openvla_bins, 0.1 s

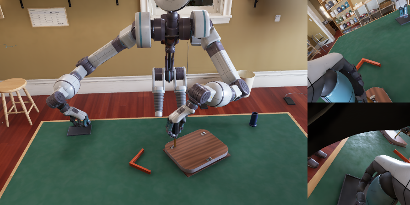R -466 161 1662, -1 81 58, 99 7 -7, 0, tips 24 48 133, 28 68 135, 9 56 79. L 121 160 1398, -1 84 54, 88 -25 40, 22, tips 25 -39 153, 34 -81 154, 9 -81 154. Base. Camera 1795, -3 -85 -53

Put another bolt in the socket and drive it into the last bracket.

133 128 125 131 137 139 0 128 128 128 128 128 128 128 128 128 128 129 128 128 128 128 15 128 128 128 128 128 128 128 128 128 128 128 128
